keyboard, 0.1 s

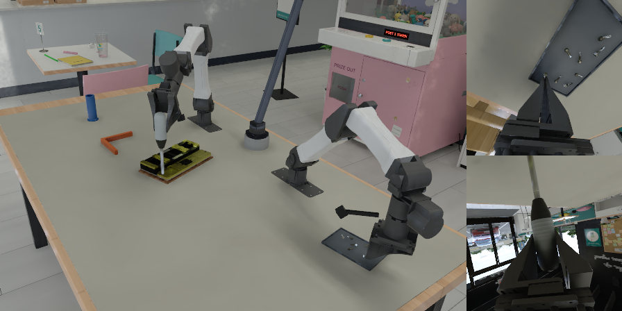R -212 534 1224, -18 50 -85, 98 1 -21, 37. L 366 696 830, -1 100 2, 45 -1 90, 2. Camera 723, 1 45 89, 100 -3 0

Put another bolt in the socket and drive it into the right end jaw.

R> x10 L> a12 r10 w2 e1 j1 x2
